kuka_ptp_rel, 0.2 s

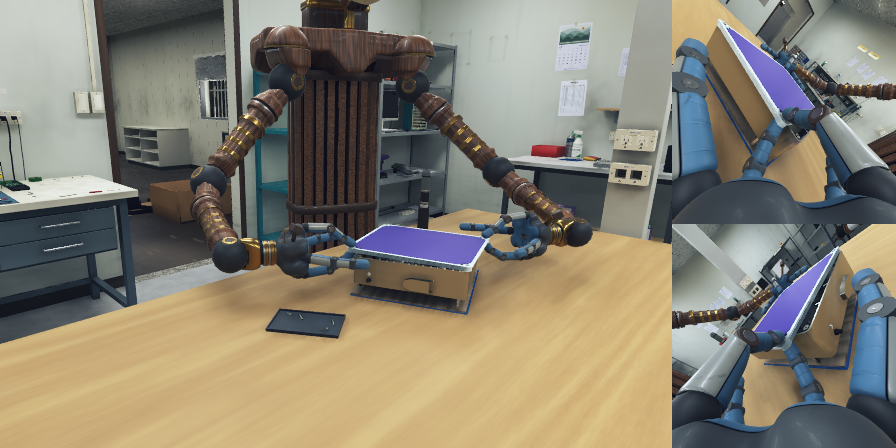R joints 69 46 -86 71 139 -79 79, 672 -246 863, 11 99 -1, 0 -1 -100, 2, tips 0 -12 179, 119 0 175, 0 9 178, -120 0 175. L joints 48 48 -77 59 138 -85 78, 711 135 865, -10 -100 -1, 0 -1 100, 2, tips 0 10 178, 127 0 172, 0 -12 178, -126 0 172. Torso joints 300. Base. Camera 1654 -654 1198, -91 34 -25, 35 94 1

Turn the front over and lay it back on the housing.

R: GRIP(0.0)
R: SET_ring({ring_x 2.5, ring_y 0.0, ring_z 1.3})
L: GRIP(0.0)
L: SET_index({index_x -3.8, index_y 0.0, index_z 1.9})
L: SET_ring({ring_x 5.4, ring_y 0.0, ring_z 1.9})
